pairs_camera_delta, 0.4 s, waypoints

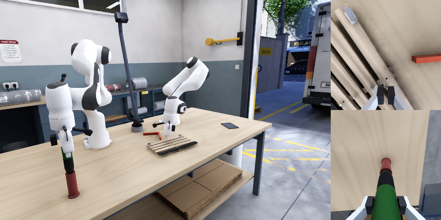R -410 175 800, 2 97 24, 55 19 -81, 37. L 6 184 1365, -15 96 23, -4 -24 97, 6. Camera 1316, -3 -97 -23

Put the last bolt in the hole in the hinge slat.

R: position x=+0 y=+0 z=-1 rotation rx=-0.5 ry=+0.0 rz=-0.2 grip=-37 | L: position x=+0 y=+9 z=+2 rotation rx=-0.1 ry=+0.0 rz=+0.0 grip=-6
